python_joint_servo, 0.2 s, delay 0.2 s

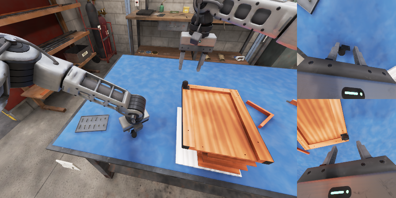R joints 101 27 -91 67 -83 97 52, 550 -167 1034, 0 0 -100, 19 98 0, 60. L joints 94 13 -126 102 -109 64 126, 418 69 798, 23 14 -96, 50 -87 0, 43. Torso joints 403. Base. Head 0 45. Camera 121 0 1279, 71 0 -71, 0 -100 0
right.servo_j([1.754, 0.467, -1.594, 1.172, -1.443, 1.688, 0.899])
right.gripper.move(0.060)
left.servo_j([1.639, 0.236, -2.194, 1.781, -1.906, 1.110, 2.204])
left.gripper.move(0.043)
torso.move(0.403)
base.move(0.000, 0.000, 0.000)
head.move(-0.002, 0.784)

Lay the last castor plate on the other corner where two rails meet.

left.servo_j([1.594, 0.230, -2.211, 1.732, -1.937, 1.083, 2.192])
left.gripper.move(0.042)
head.move(0.000, 0.784)
